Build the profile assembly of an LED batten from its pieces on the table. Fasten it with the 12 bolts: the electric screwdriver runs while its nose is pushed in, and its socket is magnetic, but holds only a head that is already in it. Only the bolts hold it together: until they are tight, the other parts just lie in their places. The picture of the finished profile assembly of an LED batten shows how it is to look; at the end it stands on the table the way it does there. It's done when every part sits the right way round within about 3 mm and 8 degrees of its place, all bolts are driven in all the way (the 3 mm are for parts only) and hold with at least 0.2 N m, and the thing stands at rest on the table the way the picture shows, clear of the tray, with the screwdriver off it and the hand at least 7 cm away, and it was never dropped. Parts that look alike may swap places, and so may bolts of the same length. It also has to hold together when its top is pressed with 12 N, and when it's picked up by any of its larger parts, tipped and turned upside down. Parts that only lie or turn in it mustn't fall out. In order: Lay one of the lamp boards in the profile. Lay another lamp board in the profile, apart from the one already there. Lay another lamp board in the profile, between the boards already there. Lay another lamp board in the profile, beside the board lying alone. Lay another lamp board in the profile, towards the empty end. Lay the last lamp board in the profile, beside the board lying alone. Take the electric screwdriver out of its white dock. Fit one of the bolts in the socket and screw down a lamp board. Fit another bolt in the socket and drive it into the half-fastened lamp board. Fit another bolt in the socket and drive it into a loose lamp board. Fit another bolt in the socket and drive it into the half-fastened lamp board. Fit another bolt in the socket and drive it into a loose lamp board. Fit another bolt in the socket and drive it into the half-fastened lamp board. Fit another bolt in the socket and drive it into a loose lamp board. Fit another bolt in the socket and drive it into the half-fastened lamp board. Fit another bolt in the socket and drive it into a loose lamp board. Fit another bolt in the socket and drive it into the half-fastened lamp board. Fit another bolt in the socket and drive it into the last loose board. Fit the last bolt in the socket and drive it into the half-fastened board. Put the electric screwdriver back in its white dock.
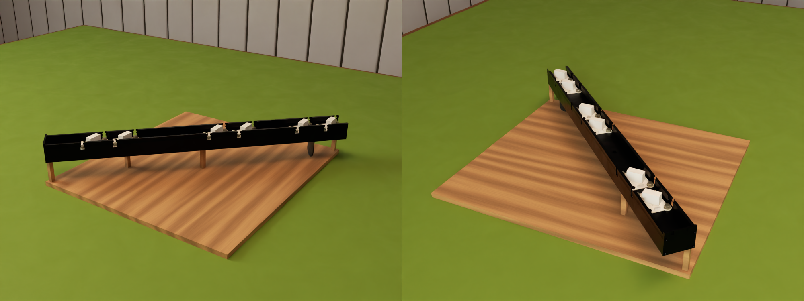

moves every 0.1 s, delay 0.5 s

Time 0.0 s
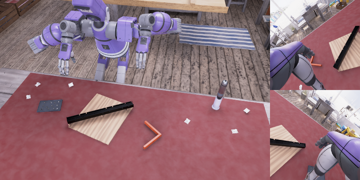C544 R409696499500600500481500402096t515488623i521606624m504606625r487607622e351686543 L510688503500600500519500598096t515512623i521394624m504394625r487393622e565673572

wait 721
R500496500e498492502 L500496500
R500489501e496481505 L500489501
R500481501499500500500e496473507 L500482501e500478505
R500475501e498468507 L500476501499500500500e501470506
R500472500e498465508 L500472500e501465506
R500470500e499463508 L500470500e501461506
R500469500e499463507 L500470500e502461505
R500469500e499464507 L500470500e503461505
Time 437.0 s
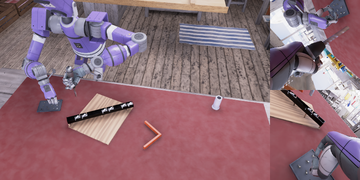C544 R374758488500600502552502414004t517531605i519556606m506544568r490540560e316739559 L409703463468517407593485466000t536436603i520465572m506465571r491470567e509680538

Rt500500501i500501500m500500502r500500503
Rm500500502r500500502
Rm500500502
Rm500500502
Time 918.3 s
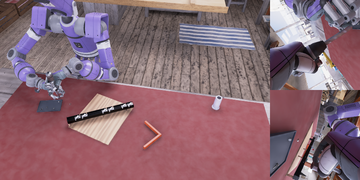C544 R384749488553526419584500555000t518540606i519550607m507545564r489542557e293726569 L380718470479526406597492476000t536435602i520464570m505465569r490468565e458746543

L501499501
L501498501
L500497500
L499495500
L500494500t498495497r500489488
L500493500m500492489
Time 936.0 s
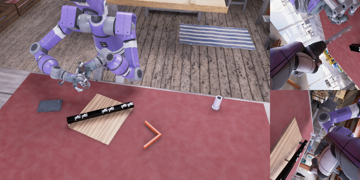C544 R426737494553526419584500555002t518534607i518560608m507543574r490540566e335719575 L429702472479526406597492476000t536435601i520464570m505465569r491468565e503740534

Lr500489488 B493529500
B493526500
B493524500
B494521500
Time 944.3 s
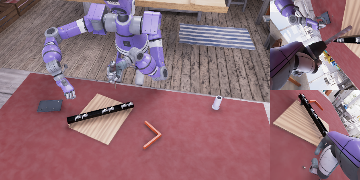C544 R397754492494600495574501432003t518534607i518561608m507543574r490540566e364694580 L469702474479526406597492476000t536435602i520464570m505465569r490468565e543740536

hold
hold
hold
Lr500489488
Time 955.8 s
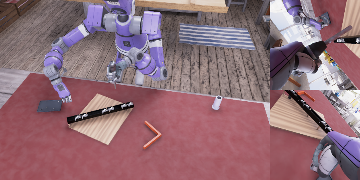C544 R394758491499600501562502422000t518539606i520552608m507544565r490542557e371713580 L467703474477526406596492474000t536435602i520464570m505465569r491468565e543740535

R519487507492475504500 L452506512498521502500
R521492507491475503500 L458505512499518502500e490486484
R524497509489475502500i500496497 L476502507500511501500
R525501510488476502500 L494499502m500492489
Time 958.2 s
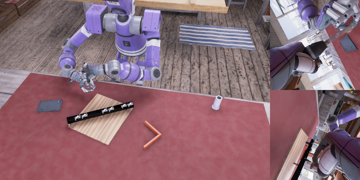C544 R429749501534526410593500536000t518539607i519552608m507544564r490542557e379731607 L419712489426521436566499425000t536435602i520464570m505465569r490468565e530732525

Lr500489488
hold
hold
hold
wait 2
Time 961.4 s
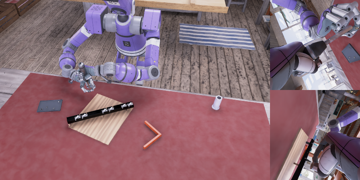C544 R429749501534526410593500535000t518539607i519552608m507544564r490542557e379731607 L413714493417526451549494413000t536435602i520464570m505465569r491468565e526726520

Lt498494496
hold
Lm500492489
L500499500500500499500
Lr499489488
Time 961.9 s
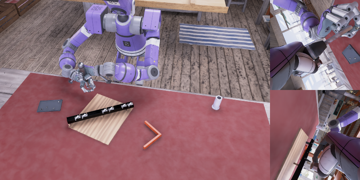C544 R429749501534526410593500536000t518539607i519552608m507544564r490542557e379731607 L413714494416526452548494413000t536435602i520464570m505465569r491468565e526726520

hold
hold
hold
hold
Lm501492489
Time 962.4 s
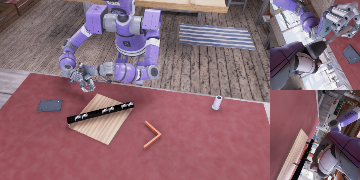C544 R429749501534526410593500536000t518539606i519552608m507544564r490542557e379731607 L413714493416526452548493413000t536435602i520464570m505465569r491468565e526726520

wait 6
L501500499
L501500497500499499500t498495497
L501501495500498499500m500492489
L501501494500498498500
L501502495
L499502498r498489488
L498503500
L498502501
L499501501
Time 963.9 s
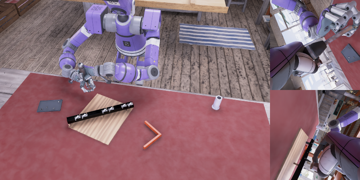C544 R429749501534526410593500536000t518539606i519552608m507544564r490542557e379731607 L413715492417527451549493413000t536435602i520464570m506465569r491468565e526726520

Rt500503499 L499501501
hold
L499500501m499491489r499489488
L499500501
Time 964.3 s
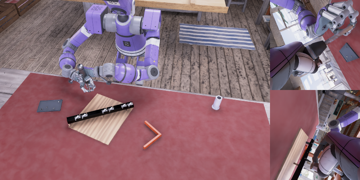C544 R429749501534526410593500536000t518539606i519552608m507544564r490542557e379731607 L413716491418527450550492414000t536435602i520464570m506465569r490468565e526725520

L498501500
hold
R500499500 L499500499r500489488
L500500499m500492489
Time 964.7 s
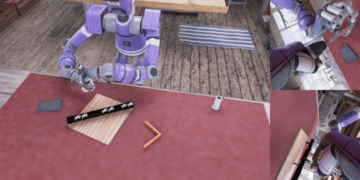C544 R429749501534526410593500536000t518539606i519552608m507544564r490542557e379731607 L412717491418527450550492414000t536435602i520464570m506465569r490468565e525726520

L502500500
hold
Rt500504497 L502499501
R500501500 L501499502m501491489
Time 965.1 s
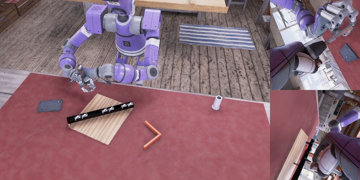C544 R429749501534526410593500536000t518539607i519552608m507544564r490542557e379731607 L412717491418528450550492414000t536435602i520464570m505465569r490468565e525726520

L499500502
Ri501497499 L498501501
L498500500i501492486
R500499500 L499499499r499489487
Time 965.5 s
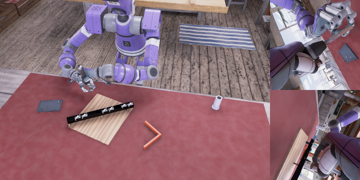C544 R429748501534526410593500536000t518539607i519550607m507544564r490542557e379731607 L412718491418528450550492414000t536435602i520464570m505465569r491468565e525726520

hold
L501499500501499500500
Rt500504498
L500498500
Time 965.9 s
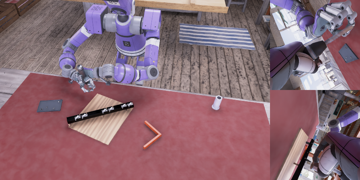C544 R429749501534526410593500536000t518540606i520550607m507544564r490542557e379731607 L412718491418527450550492414000t536435602i520464570m506465569r491468565e525726521

L499496500m500492489
L499495500
L500494500i502493486
L501494500
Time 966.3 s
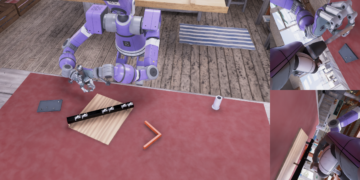C544 R429749501534526410593500536000t518540606i520550607m507544564r490542557e379731607 L412718491418528450550492414000t536435602i519464570m506465569r491468565e525726520

L500493499
L500493499
Lt498494497
hold
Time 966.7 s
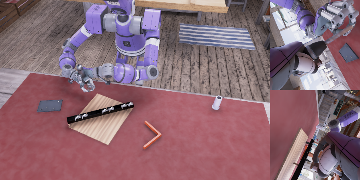C544 R429748501534526410593500536000t518540606i520550607m507544564r490542557e379731607 L412717491418528449550492414000t536435602i519464570m506465569r491468565e525725520

Lm499491490
hold
hold
hold
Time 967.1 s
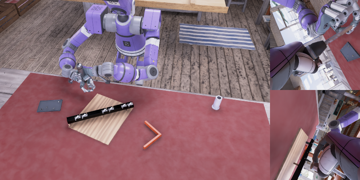C544 R429749501534526410593500536000t518540606i520550607m507544564r490542557e379731607 L412714491418528449551493414000t536435602i520464570m506465569r491468565e524724519

hold
Lm500492489
Lt498494496
hold
hold
Lr498489487
Lm501492489
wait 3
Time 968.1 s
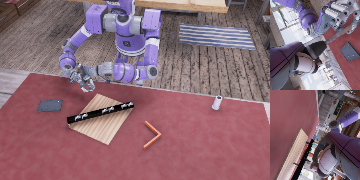C544 R429749501534526410593500536000t518540606i520550607m507544564r490542557e379731607 L412714491418527449551493414000t536435602i520464570m505465569r491468565e524724519

Lr499489488
hold
hold
hold
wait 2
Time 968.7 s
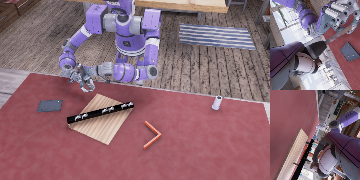C544 R429749501534526410593500536000t518540606i520550607m507544564r490542557e379731607 L412714491418527449551493414000t536435602i520464570m506465569r491468565e524724519

Lm500492489r500489488
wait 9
Lm499491489r499489487
hold
hold
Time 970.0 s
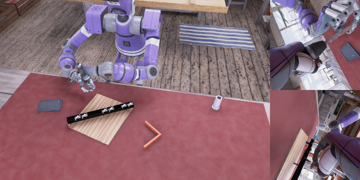C544 R429749501534526410593500536000t518540606i520550607m507544564r490542557e379731607 L412714491418527449551493414000t536435602i520464570m506465569r491468565e524724519

hold
hold
hold
hold
Lm500492489
hold
hold
hold
Lm501491489r498489488
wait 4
Lr499489488
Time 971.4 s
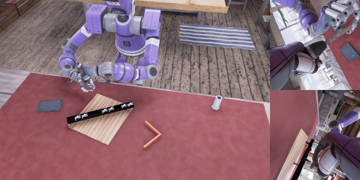C544 R429749501534526410593500536000t518540606i520550607m507544564r490542557e379731607 L412714491418527449551493414000t536435602i520464570m505465569r491468565e524724519

hold
hold
hold
Lm500492489
hold
Lr500489488
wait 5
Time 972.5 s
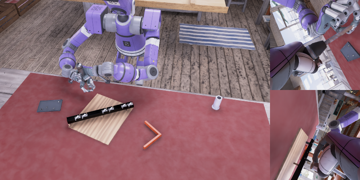C544 R429749501534526410593500536000t518540606i520550607m507544564r490542557e379731607 L412714491418527449551493414000t536435602i520464570m506465569r491468565e524724519

hold
Lm499491490
hold
Lr499489487
hold
Lm500492489
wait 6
Lm501492489
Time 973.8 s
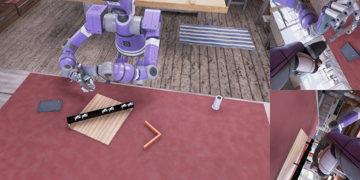C544 R429749501534526410593500536000t518540606i520550607m507544564r490542557e379731607 L412714491418527449551493414000t536435602i520464570m505465569r491468565e524724519

hold
hold
Lr498489488
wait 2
L500498500
Rt500501499i500501500m500500503r500500502 L501492499
R499500501t499497500i499506501m500500506r500499505 L504487495500499500500
R495500505t499494500i499510501m500500506r500497507 L513490485499496500500m500492489r499489488
R489500508i498508501m500500506r500499507 L523495474498492501500
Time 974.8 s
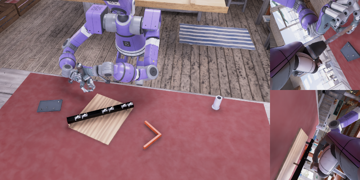C544 R429749501534526410593500536000t518540606i520550607m507544564r490542557e379731607 L412714491418527449551493414000t536435602i520464570m506465569r490468565e524724519

R481499508m500499505r500500504 L529500468497490502500t497495497
R472498504e493491505 L532505465497489502500
R463498493 L533506464497489502500
R457497483 L533507464497489501500i502493485r500489487
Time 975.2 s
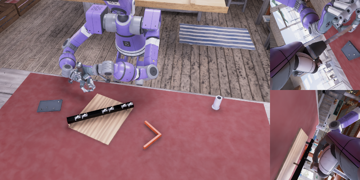C544 R428749501534526410593500536000t518539606i520552607m507544567r490542560e379731607 L412711490418527449551493414000t536435602i520464570m506465569r490468565e524723518

R456497479 L529507469497491501500
R455497479 L523508475498493500500t498495497
R455497480501502501500e495492472 L518511480499496500500
R455497480502505501500 L515511484500498500500m499491489
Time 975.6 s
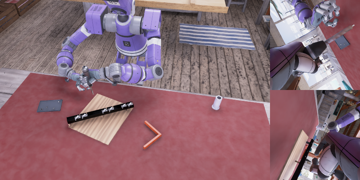C544 R420748504534526410593500536002t517534606i518560608m507543574r490540566e377728610 L425711476426522437563491423000t536435602i520464570m506465569r491468565e533724519

R457497482504512502500 L510510489
R462497485506519502500 L506507493
R471497490508525502500e491490517
R481499494509527501500 Lr499489488
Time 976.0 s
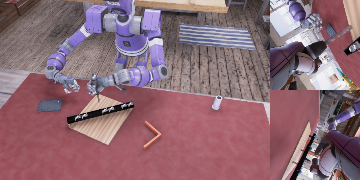C544 R400747496535525410593500536002t517534606i518560608m507543575r490541566e376727600 L438714462435517426573489433000t536435602i520464570m506465569r491468565e541726521

R489500497509528500500
R493500499508527500500e485477523 Lm500491490
R498499500507522499500
R500499500506519498500
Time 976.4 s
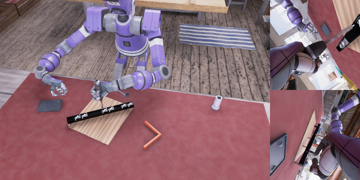C544 R381746488519531407598500520002t517534606i518560608m507543575r490541566e374724594 L442719456436517425574489434000t536435602i520464570m505465569r491468565e542727522

R500499500505517498500 L501499500
R500500501504515498500e492478499 Lm501492489
R502499501503513497500e500498500
R502499500503513497500
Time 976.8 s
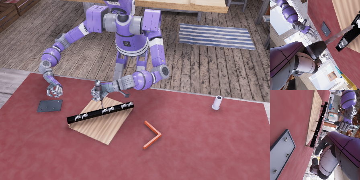C544 R373746486481544412598501479002t517534606i518560608m507543575r490541566e369716604 L443719456436517425574489434000t536435602i520464570m505465569r491468565e542727522

R499500499504515498500e512530499
R497500499505519497500
R495501500506525495500 Li501493486
R494499499506528494500
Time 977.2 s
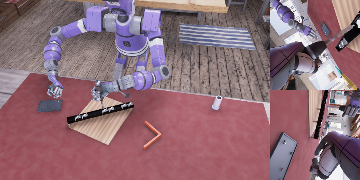C544 R372746486461552424589501454002t517534606i518560608m507543575r490541566e363705605 L443719456436517425574489434000t536435602i520464570m505465569r491468565e543727522

R495499499505529493500
R496499499505528492500 Lm500492489
R495499498504528492500
R495500498503527492500
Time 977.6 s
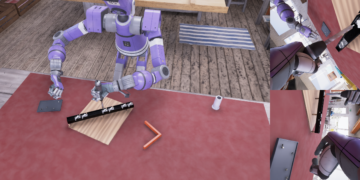C544 R371747487447558438576500435002t517534606i518560608m507543575r490541566e368716604 L443719456436517425574489434000t536435602i520464570m506465569r491468565e543727522

R496501498503527492500
R496501498502527492500 Lr498489487
R495502498501527491500
R495503497500528491500
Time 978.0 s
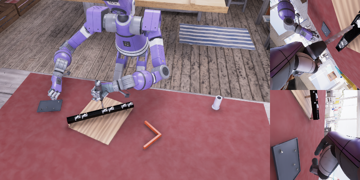C544 R368747487434569469543500410002t517534606i518560608m507543575r490541566e378729594 L443719456436517425574489434000t536435602i520464570m506465569r491468565e543727522

R496503497499527492500
R496504497498527492500
R496504498497527492500 Lr499489488
R496504498496527493500 Lm500492489
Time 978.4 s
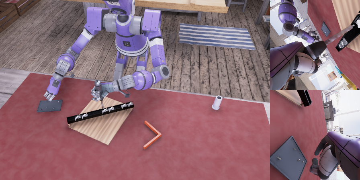C544 R366747488437578498504500400002t517534606i518560608m507543575r490541566e386734581 L443719456436517425574489434000t536435602i520464570m506465569r491468565e543727522

R495504498495527493500 Li502493486
R495504498494526494500 Lt499495497
R496505499494526494500
R496505500494526495500 Lr500489488
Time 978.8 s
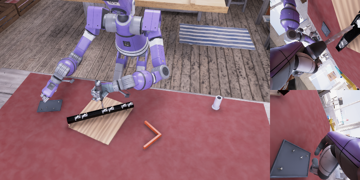C544 R364749488452586520462501407002t517534606i518560608m507543575r490541566e395735569 L443719456436517425574489434000t536435602i519464570m506465569r490469564e543727522

R496504499493527496500
R495504499492527497500
R495505500492526497500
R496505501491526498500
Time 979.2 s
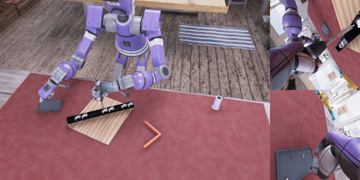C544 R363751487473592529428501431002t517534606i518560608m507543575r490541566e401733560 L443719456436517425574489434000t536435602i520464570m505465569r490468565e543727522

R497504500491527499500
R498505500492526500500 Lt498495497
R497505500492527501500e502490492
R497505501491527502500
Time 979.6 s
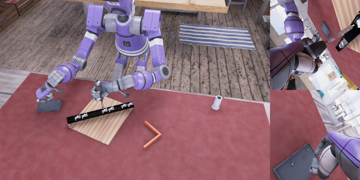C544 R362754487492596526406501466002t517534606i518560608m507543575r490541566e405729553 L443719456436517425574489434000t537435602i520464570m506465569r491468565e543727522

R497504501491526503500
R499504501493522502500 Lr499489488
R499502500496515502500 Lm499491490
R499501500498508502500
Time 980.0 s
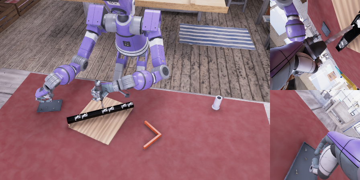C544 R361756486503599514400502505002t517534606i518560608m507543575r490541566e408726548 L443719456436517425574489434000t537435602i520464570m506465569r491468565e543727522

hold
Lt497495497
hold
Lm500492489
